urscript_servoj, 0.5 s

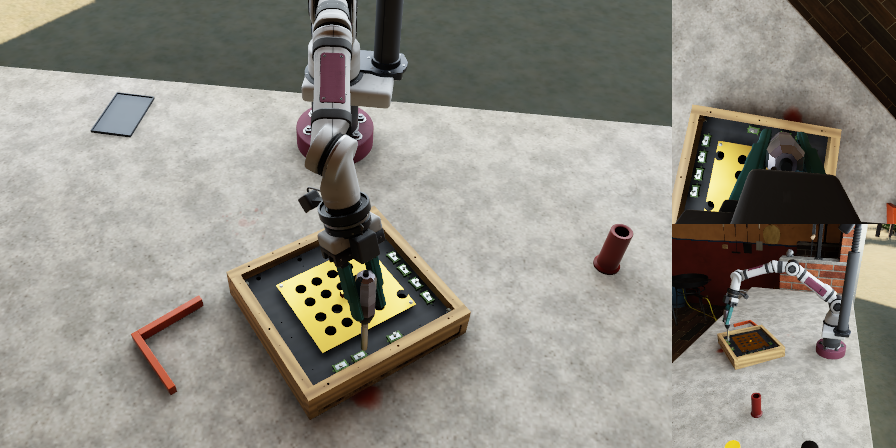R joints -8 47 60 -4 67 -61, 571 133 187, 24 25 -94, 70 -71 -1, 29. Camera 1135 169 966, -67 -10 -73, -15 99 0
servoj([-0.1426, 0.8274, 1.0480, -0.0722, 1.1702, -1.0632])
rq_move(162)

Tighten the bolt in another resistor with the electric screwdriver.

servoj([-0.2394, 0.7078, 1.2743, -0.0354, 1.0169, -0.9392])
rq_move(255)
